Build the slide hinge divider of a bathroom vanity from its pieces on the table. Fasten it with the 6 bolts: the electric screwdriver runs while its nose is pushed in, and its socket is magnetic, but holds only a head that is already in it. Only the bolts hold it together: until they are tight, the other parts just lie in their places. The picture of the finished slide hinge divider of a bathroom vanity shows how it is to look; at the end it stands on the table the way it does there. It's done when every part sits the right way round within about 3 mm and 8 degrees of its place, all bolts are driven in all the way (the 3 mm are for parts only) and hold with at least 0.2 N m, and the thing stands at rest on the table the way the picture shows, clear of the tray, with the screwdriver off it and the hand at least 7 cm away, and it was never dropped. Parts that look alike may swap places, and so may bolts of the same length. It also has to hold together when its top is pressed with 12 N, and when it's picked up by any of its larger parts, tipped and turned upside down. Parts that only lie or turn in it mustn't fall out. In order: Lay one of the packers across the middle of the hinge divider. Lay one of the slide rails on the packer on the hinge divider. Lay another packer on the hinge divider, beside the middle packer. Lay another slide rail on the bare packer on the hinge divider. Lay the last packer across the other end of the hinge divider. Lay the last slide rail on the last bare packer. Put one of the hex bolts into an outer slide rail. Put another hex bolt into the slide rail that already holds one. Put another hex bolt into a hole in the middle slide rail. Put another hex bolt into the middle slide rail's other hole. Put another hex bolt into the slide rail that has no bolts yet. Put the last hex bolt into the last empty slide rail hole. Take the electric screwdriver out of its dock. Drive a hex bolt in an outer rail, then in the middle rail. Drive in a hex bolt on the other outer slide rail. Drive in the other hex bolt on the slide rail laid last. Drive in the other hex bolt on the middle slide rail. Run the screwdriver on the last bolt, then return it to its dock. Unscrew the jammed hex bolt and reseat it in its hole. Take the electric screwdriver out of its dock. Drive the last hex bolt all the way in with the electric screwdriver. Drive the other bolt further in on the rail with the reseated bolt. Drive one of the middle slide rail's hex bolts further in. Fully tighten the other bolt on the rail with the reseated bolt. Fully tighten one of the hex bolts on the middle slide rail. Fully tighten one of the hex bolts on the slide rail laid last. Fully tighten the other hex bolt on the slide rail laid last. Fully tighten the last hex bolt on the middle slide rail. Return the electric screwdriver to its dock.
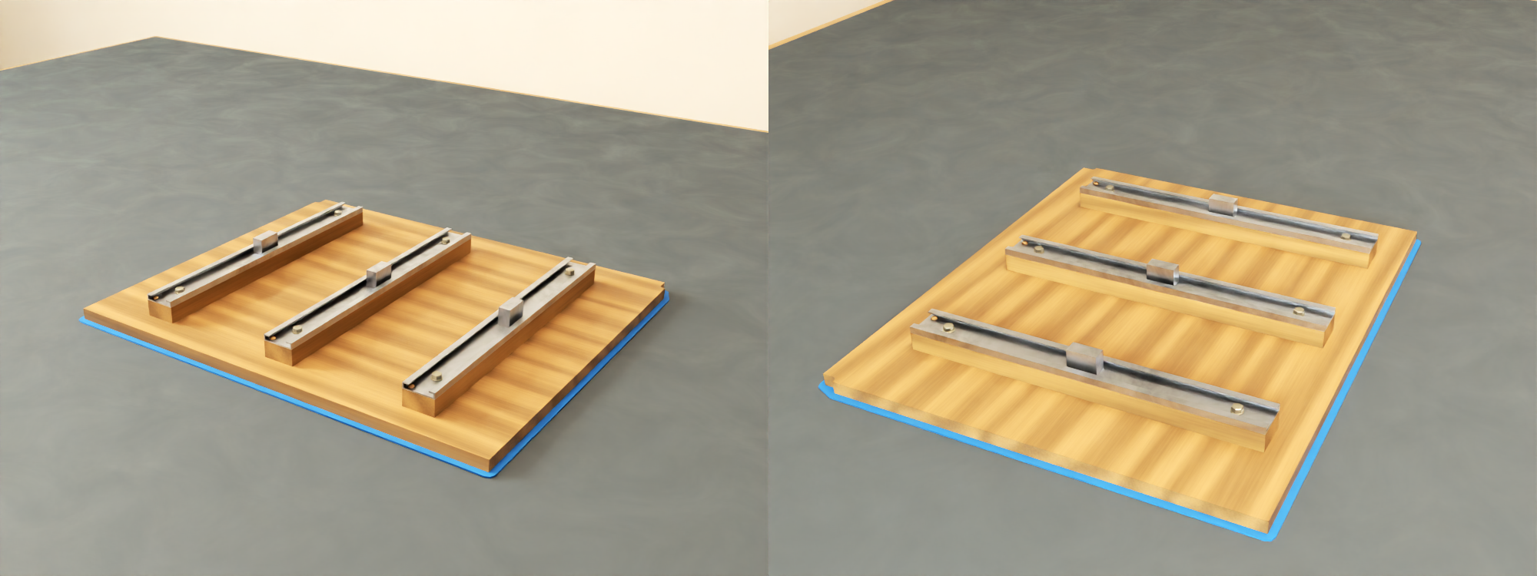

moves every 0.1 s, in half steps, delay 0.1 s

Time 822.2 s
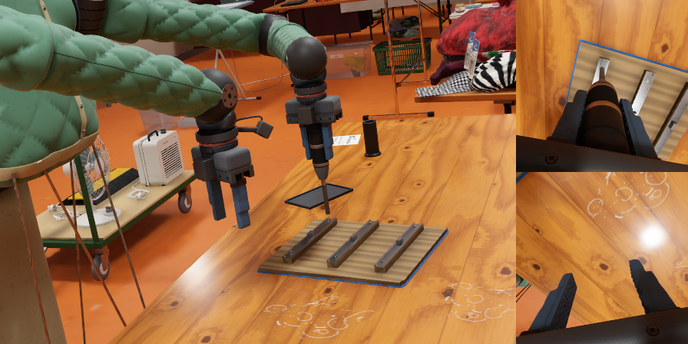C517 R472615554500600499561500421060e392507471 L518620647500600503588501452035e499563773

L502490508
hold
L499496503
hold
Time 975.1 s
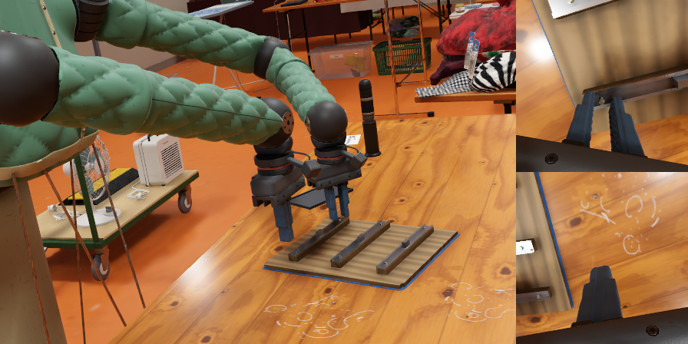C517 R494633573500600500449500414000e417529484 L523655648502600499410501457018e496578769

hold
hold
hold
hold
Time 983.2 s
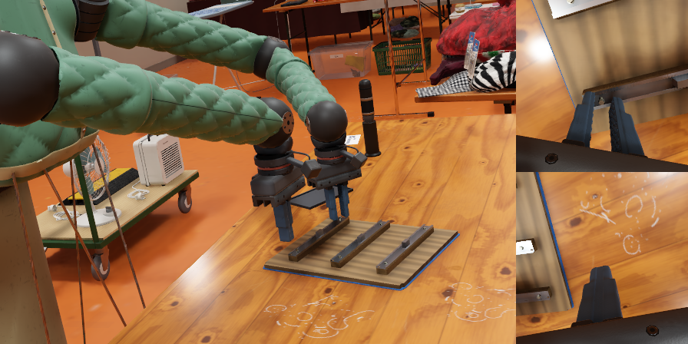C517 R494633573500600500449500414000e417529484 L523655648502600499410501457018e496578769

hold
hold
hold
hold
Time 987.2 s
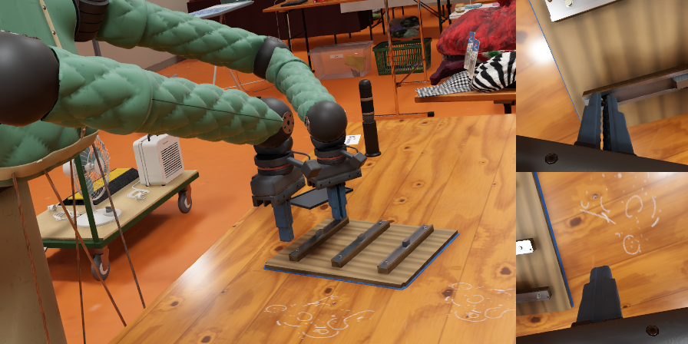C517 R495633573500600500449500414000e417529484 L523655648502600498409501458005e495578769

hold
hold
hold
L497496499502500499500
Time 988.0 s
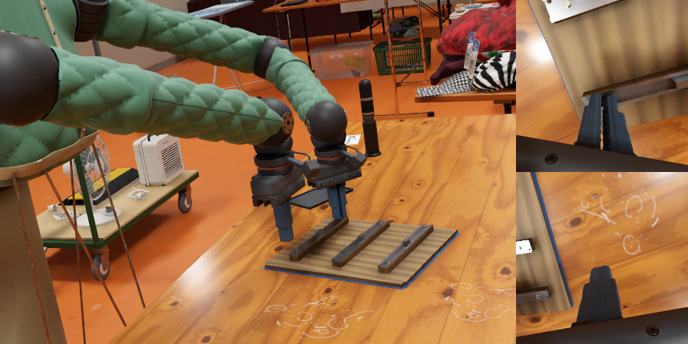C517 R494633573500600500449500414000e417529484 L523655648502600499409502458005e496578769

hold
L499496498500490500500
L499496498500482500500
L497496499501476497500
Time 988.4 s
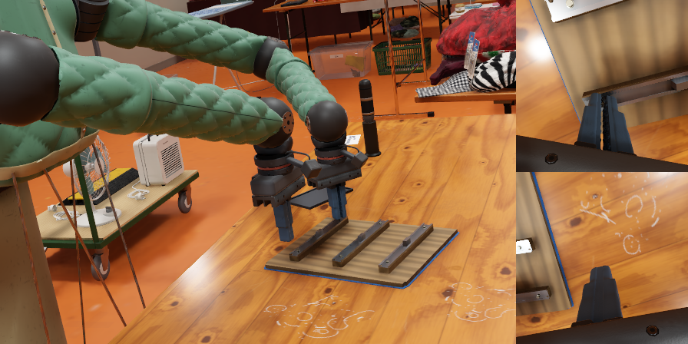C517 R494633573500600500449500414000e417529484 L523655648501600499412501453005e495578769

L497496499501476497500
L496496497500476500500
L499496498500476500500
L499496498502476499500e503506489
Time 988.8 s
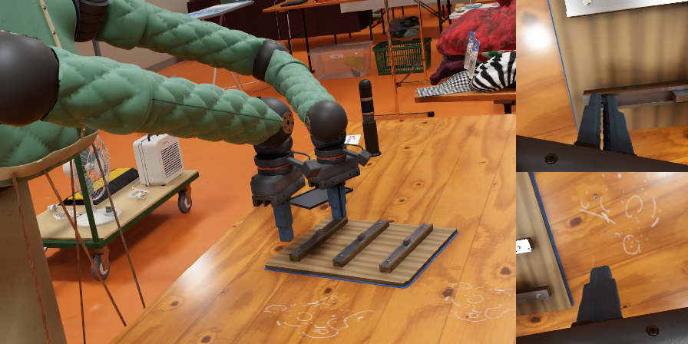C517 R494633573500600500449500414000e417529484 L523655648503600500421502438005e494580769

L497496499500476500500
L496496497498474501500
L496498497498474501500
L497498499500476500500
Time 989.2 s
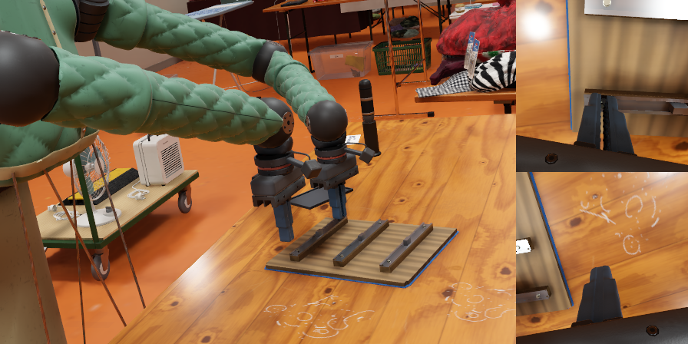C517 R495633573500600500449500414000e417529484 L523655647502600499432501426005e494580769

L497498499502478499500
L497496499502484499500
hold
hold
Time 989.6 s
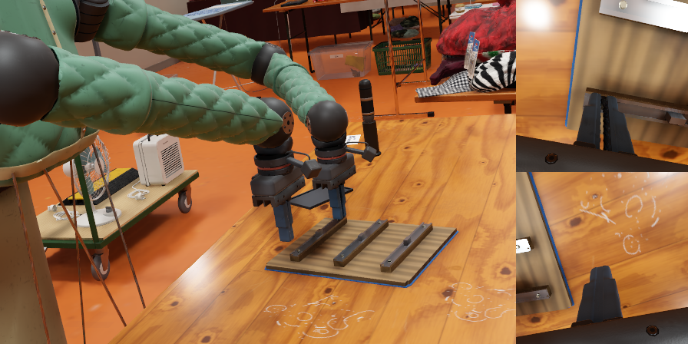C517 R494633573500600500449500414000e417529484 L523655647502600501443502418005e493582769

hold
hold
hold
hold
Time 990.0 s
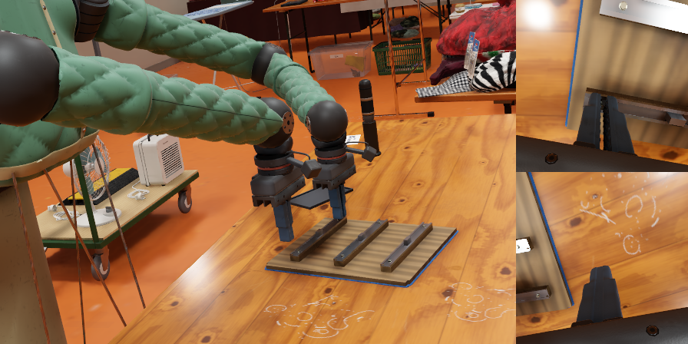C517 R494633573500600500449500414000e417529484 L523655647502600501443502418005e494582769

hold
hold
hold
hold
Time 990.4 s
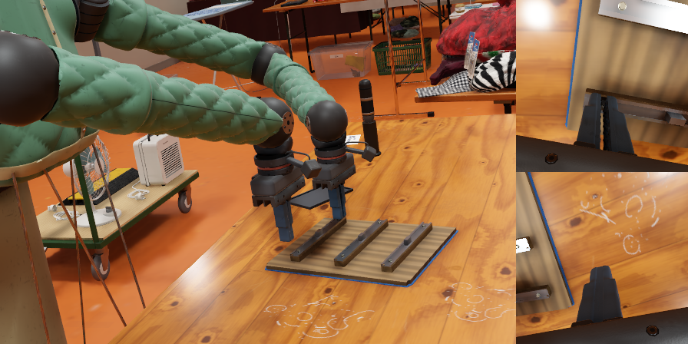C517 R494633573500600500449500414000e417529484 L523655647502600500443502418005e493582769

hold
hold
hold
hold
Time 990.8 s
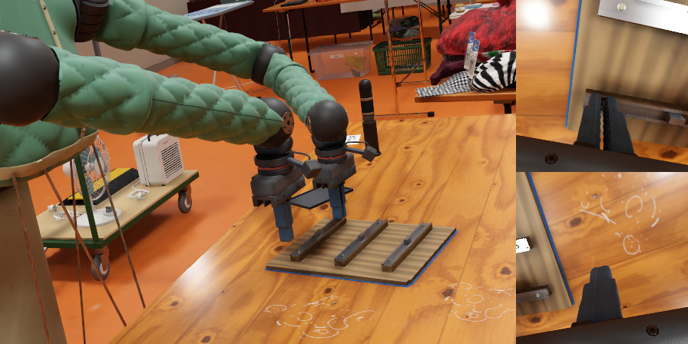C517 R495633573500600500449500414000e417529484 L523655647502600500443501418005e493582769

hold
hold
hold
hold
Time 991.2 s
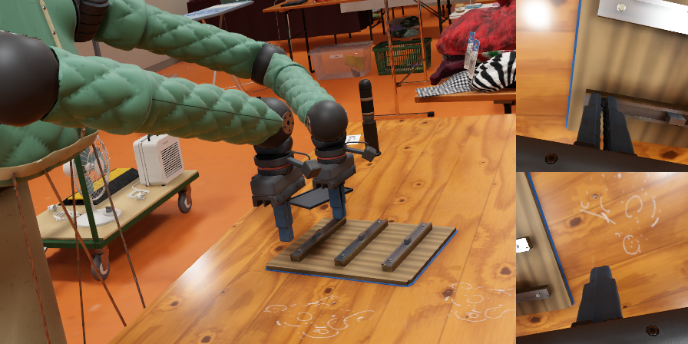C517 R494633573500600500449500414000e417529484 L523655647502600500443501418005e493582769

hold
hold
hold
hold
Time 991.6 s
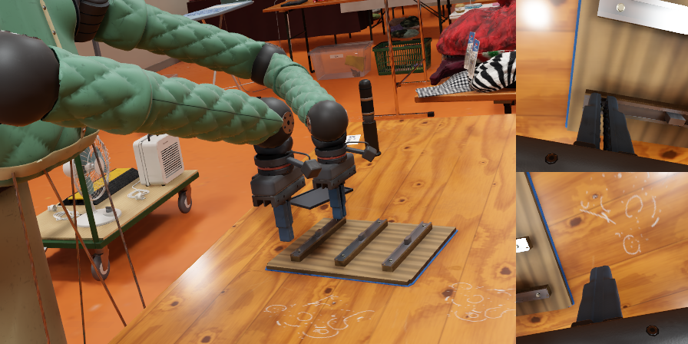C517 R494633573500600500449500414000e417529484 L523655647502600500443501418005e493582769

hold
hold
hold
hold
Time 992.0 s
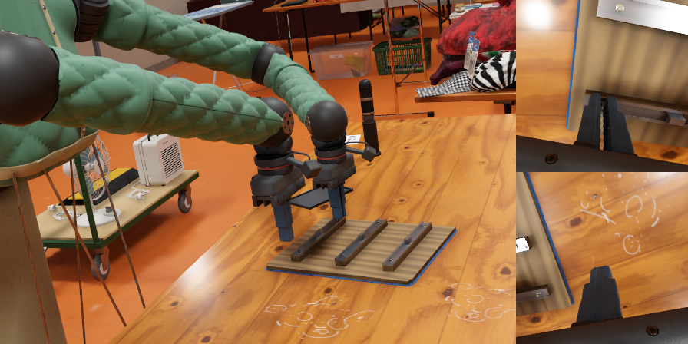C517 R494633573500600500449500414000e417529484 L523655647502600501443502418005e493582769

hold
hold
hold
hold
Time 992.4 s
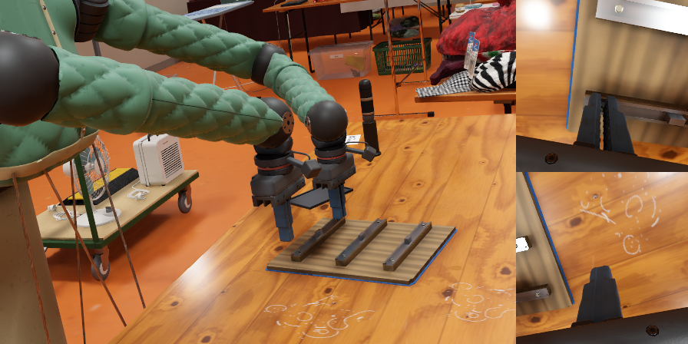C517 R494633573500600500449500414000e417529484 L523655647503600501442502418005e494582769

hold
hold
hold
hold
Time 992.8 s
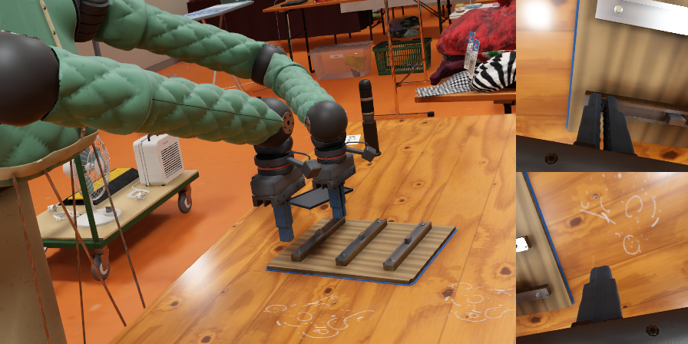C517 R494633573500600500449500414000e417529484 L523655647503600501443502418005e493582769

hold
hold
hold
hold
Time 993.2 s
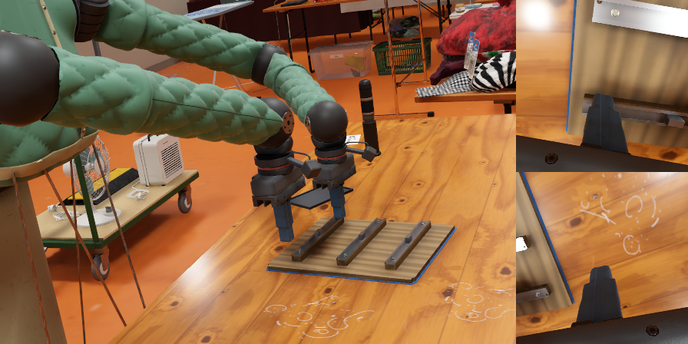C517 R495633573500600500449500414000e417529484 L523655647502600500443502418000e494582769

hold
hold
hold
hold
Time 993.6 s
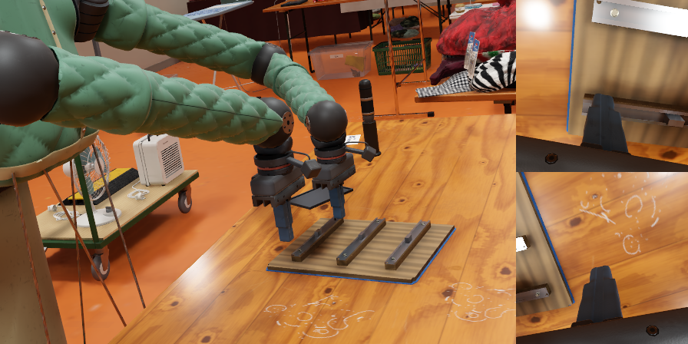C517 R494633573500600500449500414000e417529484 L523655647502600500443502418000e493582769

hold
hold
hold
hold
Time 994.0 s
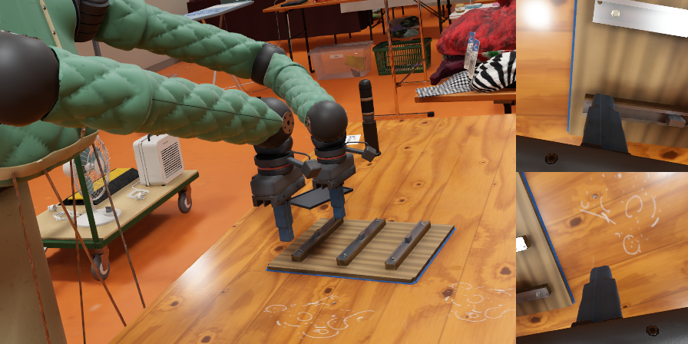C517 R494633573500600500449500414000e417529484 L523655647502600501443502418000e493582769

hold
hold
hold
hold
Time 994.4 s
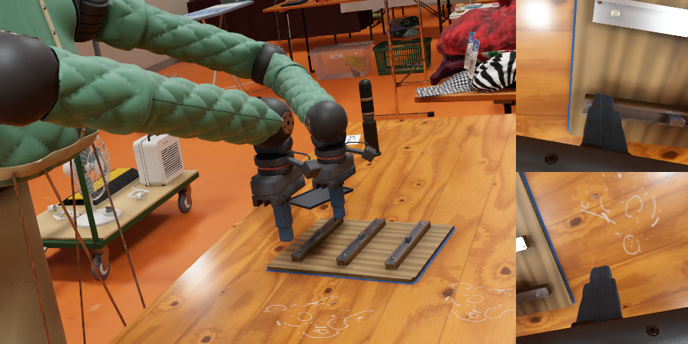C517 R494633573500600500449500414000e417529484 L523655647502600501443502418000e493582769

hold
hold
hold
hold
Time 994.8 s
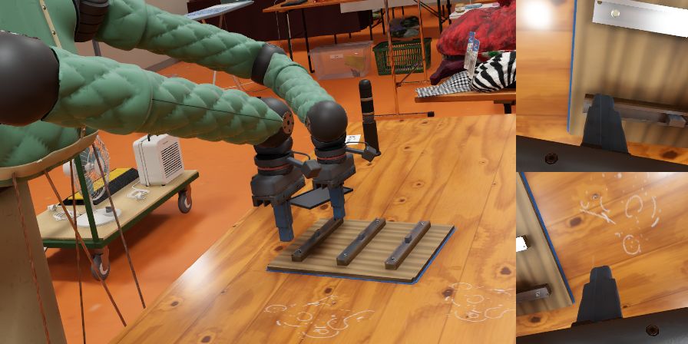C517 R494633573500600500449500414000e417529484 L523655647502600501443502418000e493582769

hold
hold
hold
hold
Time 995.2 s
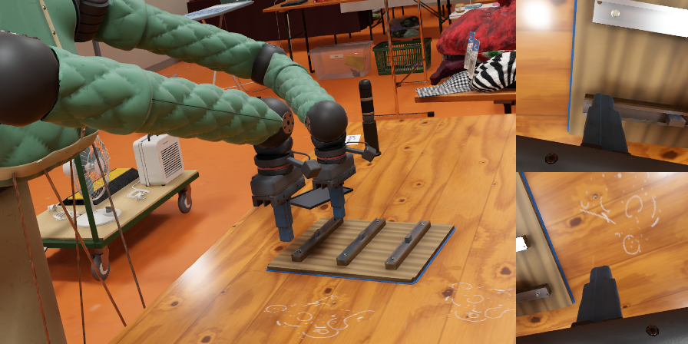C517 R494633573500600500449500414000e417529484 L523655647502600501443502418000e493582769

hold
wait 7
L497498499499500498518
hold
hold
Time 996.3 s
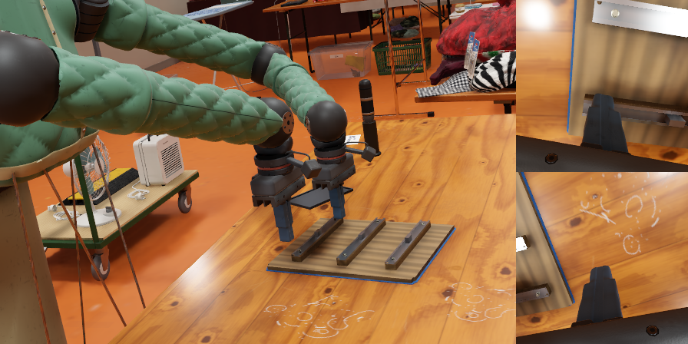C517 R494633573500600500449500414000e417529484 L523655647503600500443502418000e493582769

hold
L497496499
L497492499
L497486499
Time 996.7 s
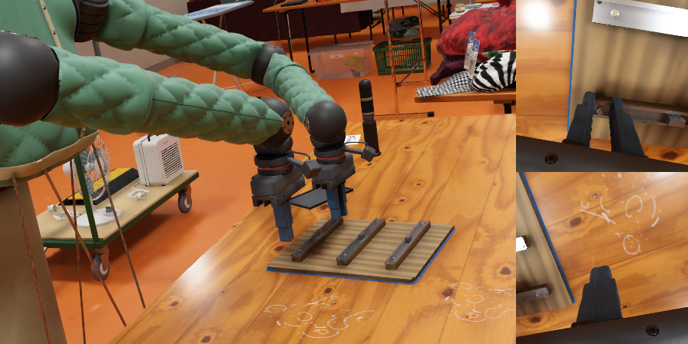C517 R494633573500600500449500414000e417529484 L522655647503600500443502418018e493582769

L497482499
L497484499
L497490499
hold
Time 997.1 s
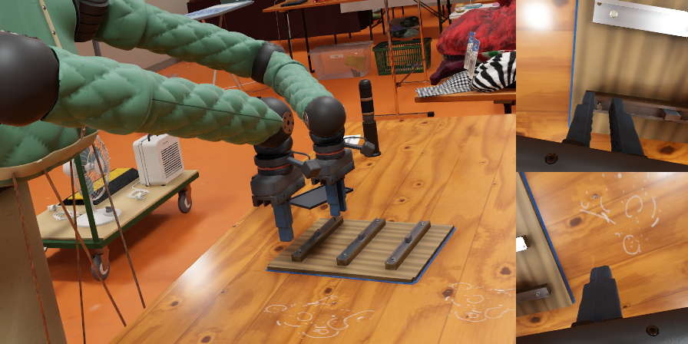C517 R494633573500600500449500414000e417529484 L522652647503600500443502418018e494581770

hold
hold
hold
hold
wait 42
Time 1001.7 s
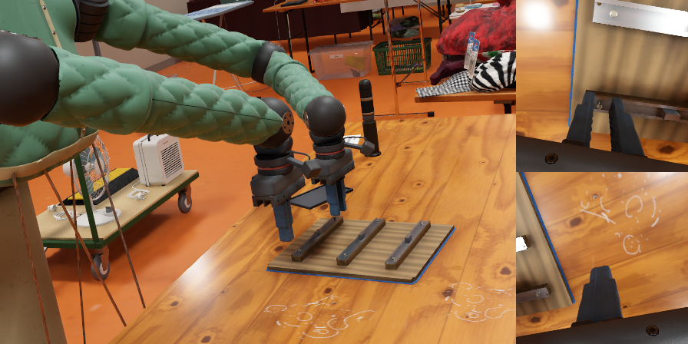C517 R494633573500600500449500414000e417529484 L522652647503600500443502418018e494581770

hold
hold
hold
hold
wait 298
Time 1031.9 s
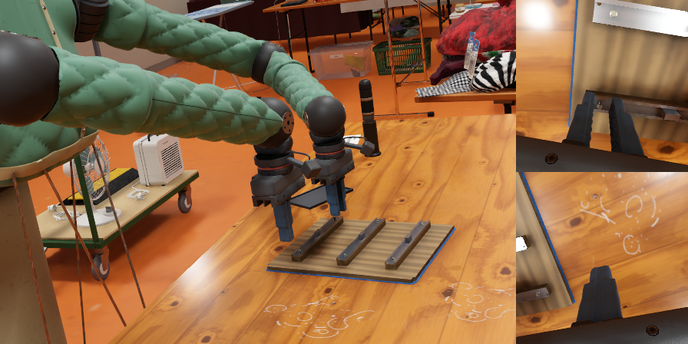C517 R494633573500600500449500414000e417529484 L522652647503600500443502418018e494581770

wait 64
R497498499500500500540 L499496498500500500518
R508498507500494500500 L497496499500510500500
R528498519500484500500 L496494502502524499500
R544500534500472500500 L495494503502534499500
R551502539500466500500 L496496502500536500500e512488492
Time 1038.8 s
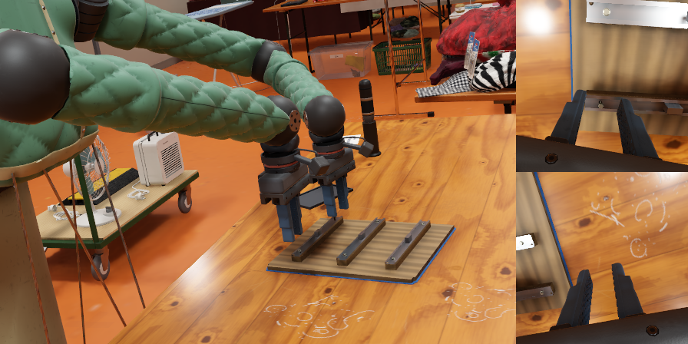C517 R499633576500600500456500410034e420529486 L522652648503600500434502425036e494580770

R556502543500464500500 L496496500500536500500
R556500543499462498500 L496494500500536500500
R554498540499462498500e556504552 L496492500500536500500
R555496537500464500500 L494494501500534500500
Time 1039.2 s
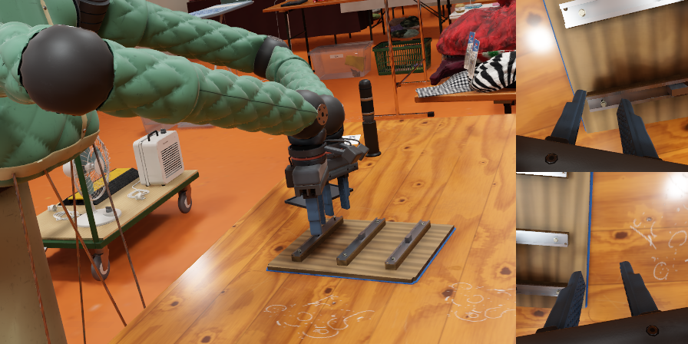C517 R511635585499600499482499402040e432531495 L522652648503600500416502446036e495577770

R558496540502462499500 L494494501500536500500
R555498542501462497500 L495496503500536500500
R557496541499462498500 L496494502500536500500
R555500542500464500500 L496494500500534500500
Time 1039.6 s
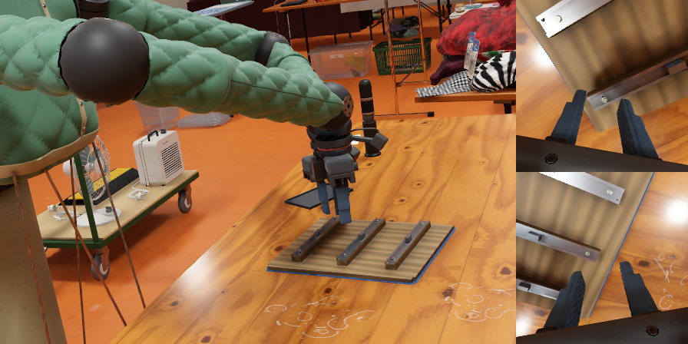C517 R523634594500600500510500401040e442531505 L521651649502600499405502470036e496574770

R553502543500464500500 L494496501500534500500
R555500542501464497500 L494496501500536500500
R555498542501464497500 L494494501500536500500
R556500543499462498500 L494494501500536500500
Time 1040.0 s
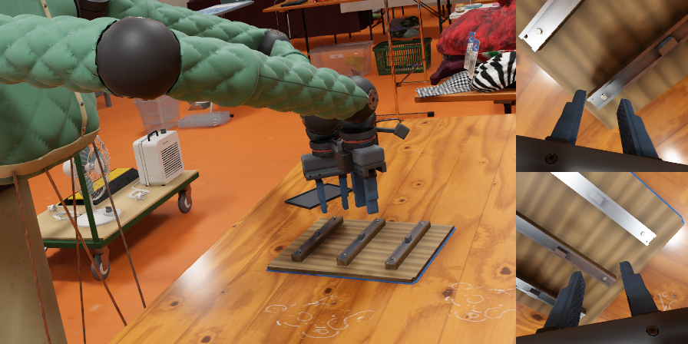C517 R536635603500600500537500407040e451533517 L521651649502600498400502496036e496573771

R556502543500462500500 L495496503502536499500
R556500543500462500500 L496496502502536499500
R555500542501464497500 L496496500500536500500
R556498543501462497500 L496498500500536500500
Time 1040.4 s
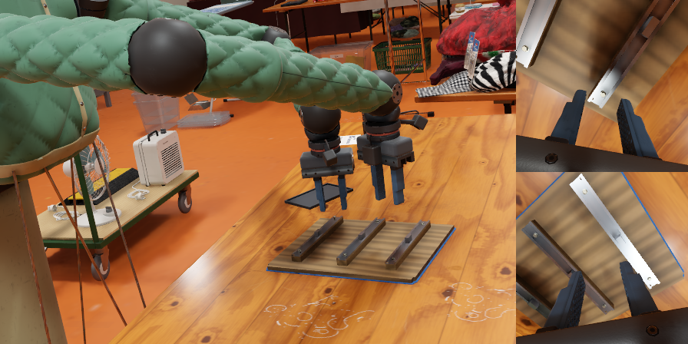C517 R549636612499600499562500421040e459536530 L521650650501600499403502523036e497571771

R554502540499464498500 L496500500500534500500
R551508539499462498500 L496500497500534500500
R542524530500466500500 L497500499500526500500
R532540519500470500500
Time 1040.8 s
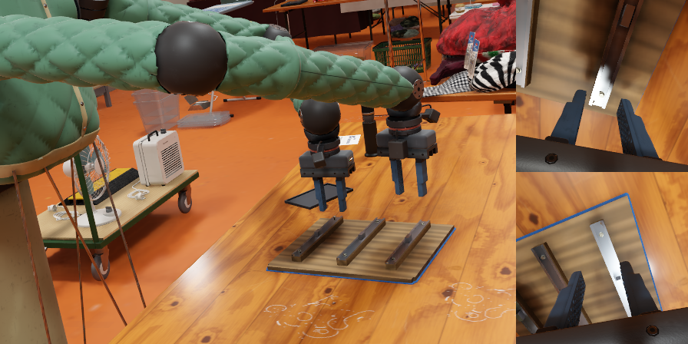C517 R560638621500600499581500441040e465539544 L520651650501600498412501547036e498570771

R516544510501480497500
R504536503 L498496496
R497522499
R496514500500500500500
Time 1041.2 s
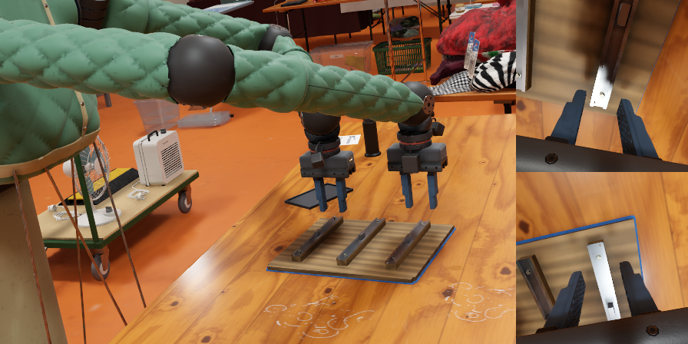C517 R564647623500600500587500451040e467546552 L521651650501600498413501549036e498570771

R497508499
R497508499
R497504499
R497500499
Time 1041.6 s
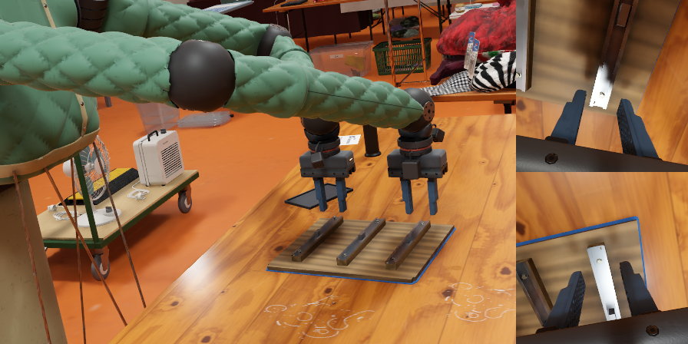C517 R564650623500600499587500451040e467548553 L521651650501600498413501549036e498570771

hold
hold
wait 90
R496498500500500500496 L497500499
R495502498 L497504499500502500500
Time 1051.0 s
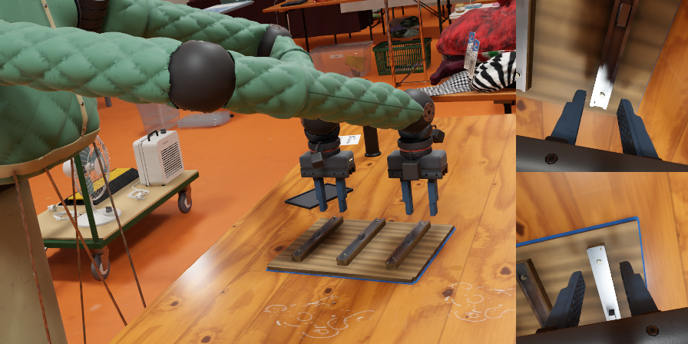C517 R564650623500600500587500451040e467548553 L521651650501600498413501549036e498570771

R495506498 L497508499
R495506498 L498508501
R495506498 L498508501
R495506498 L497508499e507504492
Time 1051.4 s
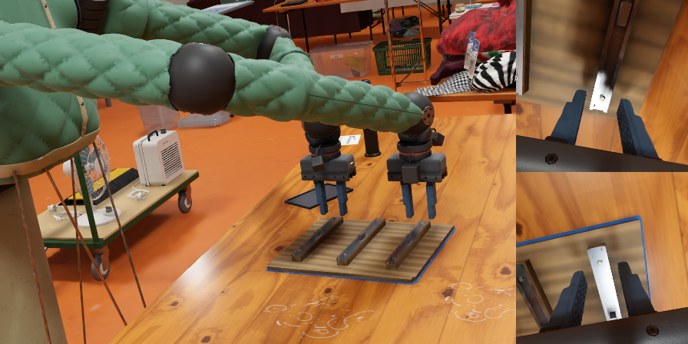C517 R563652623500600499587500451036e467549553 L521654650500600498413501550036e498571771

R495506498e506514520 L496510497
R496506500 L497508499
R497504499 L497506499
R496508500 L497508499
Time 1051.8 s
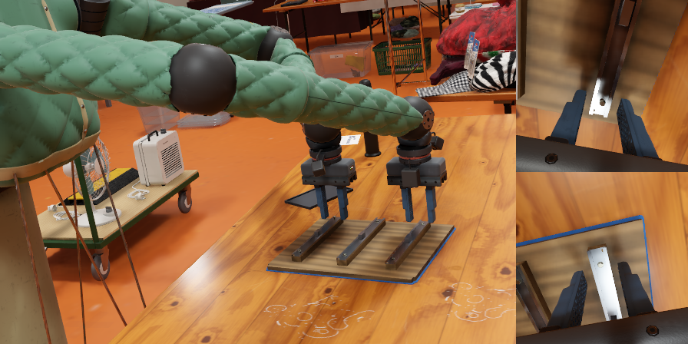C517 R563654623500600500587500451036e467549553 L521656650500600498413501550036e498571770

R497506499 L496508497
R497506499 L497508499
R497508499 L499506498
R497510499 L500502500
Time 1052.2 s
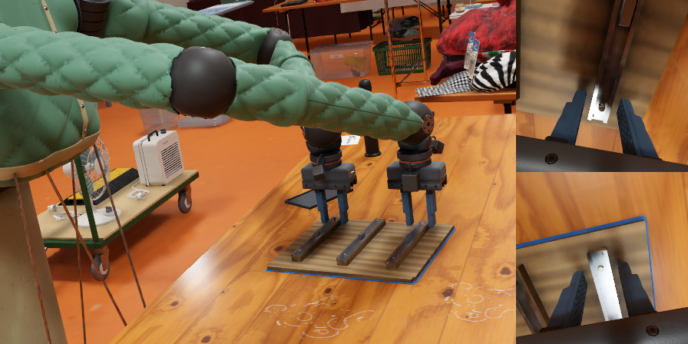C517 R563656623500600500587500451036e467551554 L521658650500600498413501550036e498572770

R497510499
R496508497499502498500 L497498499
hold
hold
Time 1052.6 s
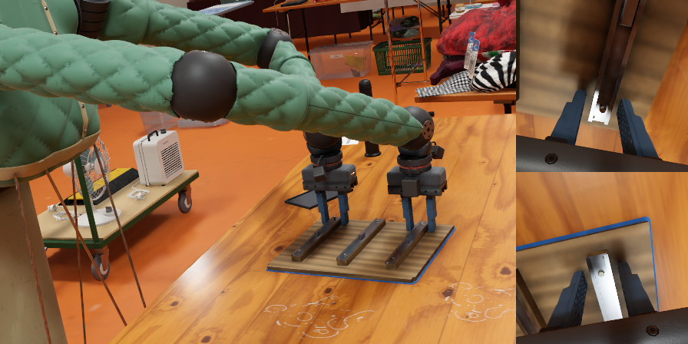C517 R563659623500600499587500450036e467552555 L521659650500600498413501550036e498572770

hold
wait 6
R497496499500500500464 L498496501500502500464
hold
R498496501 L497498499
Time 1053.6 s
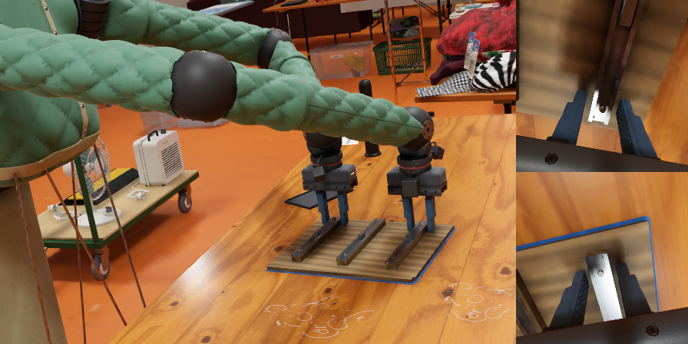C517 R563659623500600499587499450022e467552555 L521659650500600498414501550023e498572770

hold
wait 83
L499498498
hold
R496498500 L501498497
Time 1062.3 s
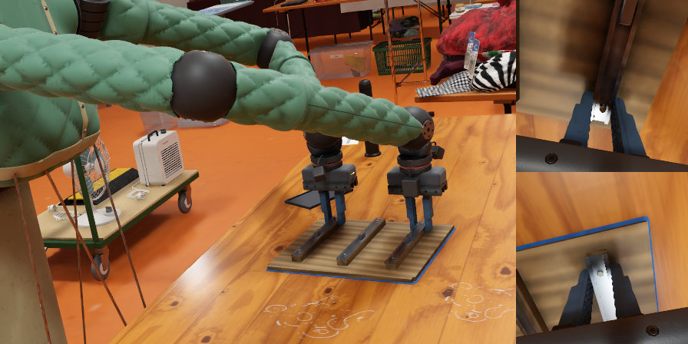C517 R563659623500600499587499450021e467552555 L521659650500600498414501550021e498572770

R495498503
L503498496
hold
hold
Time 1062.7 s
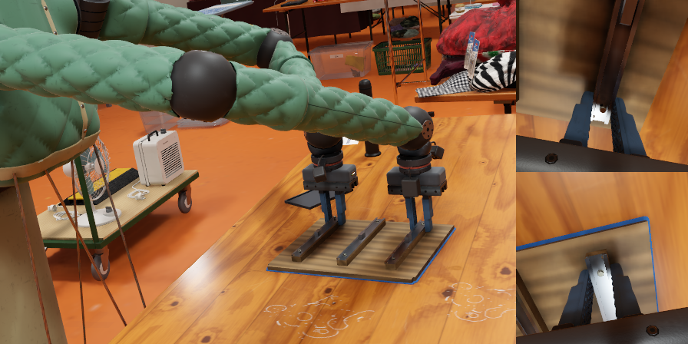C517 R563659623501600499587499450021e467552555 L521659650500600499414500550021e498572769

hold
hold
hold
hold
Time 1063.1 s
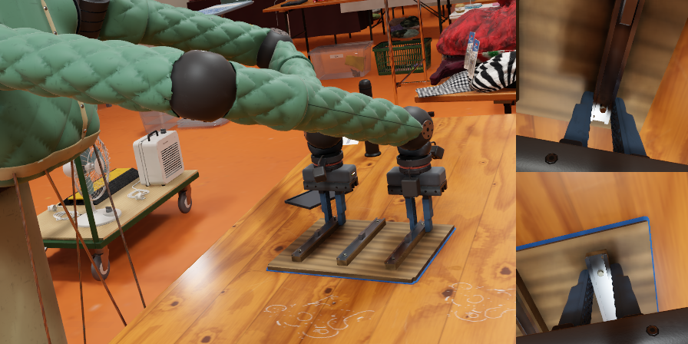C517 R563659623501600499587499450021e467552555 L521659650500600499414500550021e498572769

hold
hold
hold
hold
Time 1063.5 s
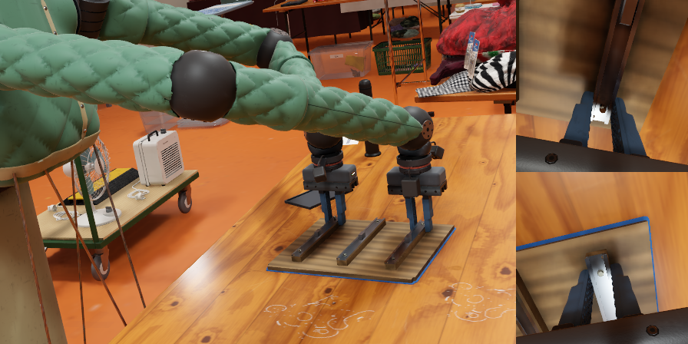C517 R563659623501600499587499450021e467552555 L521659650500600499414500550021e498572769

hold
hold
hold
hold
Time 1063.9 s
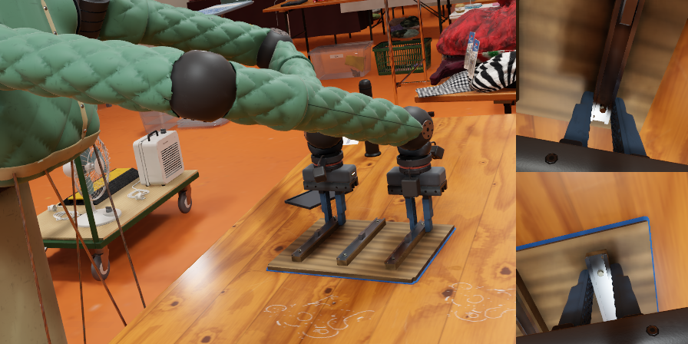C517 R563659623501600499587499450021e467552555 L521659650500600499414500550021e498572769

hold
R493498504 L503498496498500496500
L504498495
R491498505503498501500 L506498495
